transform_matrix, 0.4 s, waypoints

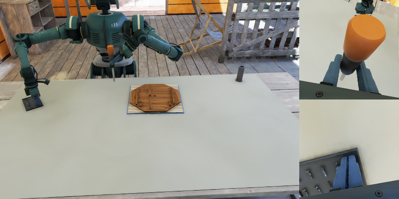R 438 -407 16, -1 0 -100, 88 48 0, 2. L 428 62 271, 13 -79 -60, -99 -17 0, 29. Base. Camera 1610 221 793, -83 3 -55, 5 100 -1
right matrix: -0.484 0.875 -0.005 0.438 0.875 0.484 0.004 -0.407 0.006 -0.003 -1.000 0.016; gripper: 0.002
left matrix: 0.102 -0.986 0.132 0.428 -0.595 -0.166 -0.786 0.062 0.797 0.001 -0.604 0.271; gripper: 0.029
base: 0.000 0.000 0.000

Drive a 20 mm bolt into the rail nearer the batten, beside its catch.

right matrix: -0.576 0.818 0.005 0.437 0.816 0.574 0.062 -0.397 0.048 0.039 -0.998 0.045; gripper: 0.000
left matrix: 0.101 -0.986 0.132 0.429 -0.594 -0.167 -0.787 0.062 0.798 0.001 -0.603 0.271; gripper: 0.000
